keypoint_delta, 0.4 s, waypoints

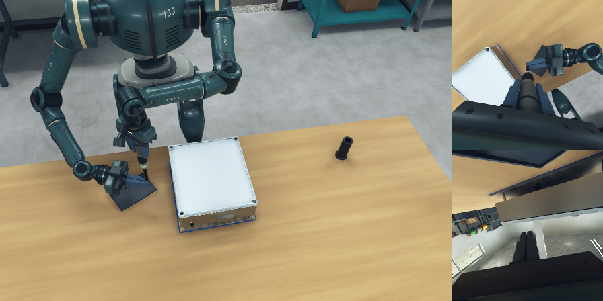R -229 1101 715, 99 8 -14, 14 0 99, 1. L -219 927 717, 0 100 -1, -83 0 55, 30. Base. Camera 1978, 3 79 62, 100 -4 0

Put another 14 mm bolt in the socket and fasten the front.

R500501501500500502499500493 L499501498525499484476499518 B500500500
